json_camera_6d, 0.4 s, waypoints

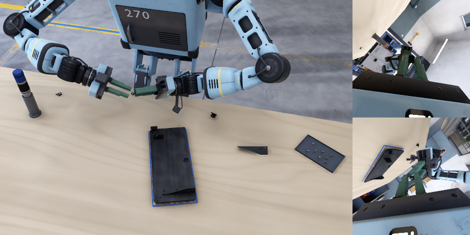R -177 -92 1190, 92 35 19, 29 -91 31, 17. L -134 -90 1188, -92 17 -34, 30 -23 -93, 18. Base. Camera 959, 1 -69 -72
{"right": {"position": [-0.177, -0.092, 1.190], "rotation": [-0.279, 0.235, 0.931, 0.286, -0.905, 0.315], "gripper": 0.017}, "left": {"position": [-0.134, -0.090, 1.188], "rotation": [0.231, 0.960, -0.159, 0.303, -0.226, -0.926], "gripper": 0.018}, "base": [0.000, 0.000, 0.000]}

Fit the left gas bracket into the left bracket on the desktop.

{"right": {"position": [-0.171, -0.088, 1.192], "rotation": [-0.269, 0.236, 0.934, 0.278, -0.909, 0.310], "gripper": 0.020}, "left": {"position": [-0.134, -0.090, 1.188], "rotation": [0.231, 0.960, -0.159, 0.303, -0.227, -0.926], "gripper": 0.015}, "base": [0.000, 0.000, 0.000]}
